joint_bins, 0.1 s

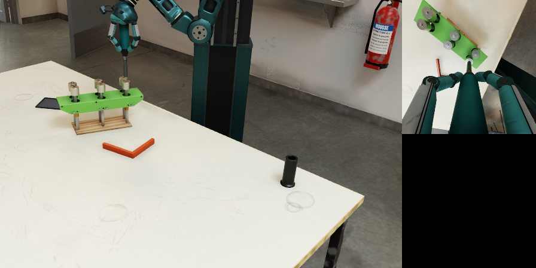R joints 94 10 125 24 -100 153, 98 -365 1070, 0 0 -100, -56 83 -1, 26, tips 0 -22 152, 19 11 152, -17 10 152. Torso joints 835. Base. Camera 1713 -118 1572, -89 2 -46, 0 100 5

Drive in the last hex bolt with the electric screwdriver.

128 127 128 128 129 128 18 128 128 128 128 128 128 128 128 128 128 128 128 128
